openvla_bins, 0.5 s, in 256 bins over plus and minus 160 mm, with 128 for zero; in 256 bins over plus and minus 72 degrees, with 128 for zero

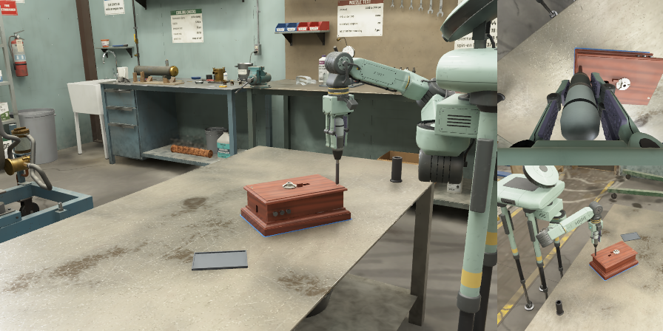R 286 -78 1522, 4 96 27, -90 15 -40, 35. Base. Camera 1359, -3 -96 -27

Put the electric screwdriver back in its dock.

153 107 154 129 146 133 54 128 128 128
